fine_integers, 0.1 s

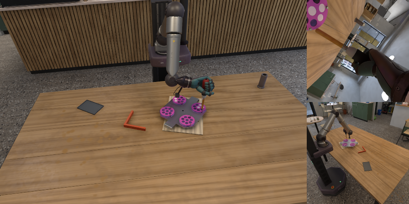R 577 196 197, 76 64 -16, -65 76 -5, 0, tips 36 62 103, 20 35 72, 5 34 71, -9 31 66, -22 31 61. Base. Camera 1455 -187 877, -78 5 -62, 10 99 -4
57698,19603,19666,-6426,16291,4752,0,3589,6189,10331,1959,3455,7209,544,3367,7089,-905,3080,6563,-2188,3058,6136,0,0,0

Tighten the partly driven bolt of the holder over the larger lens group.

58092,19416,19278,-6378,16345,4821,0,3457,6426,10207,2054,4568,5524,559,4373,5800,-907,4068,5247,-1980,4041,5012,0,0,0
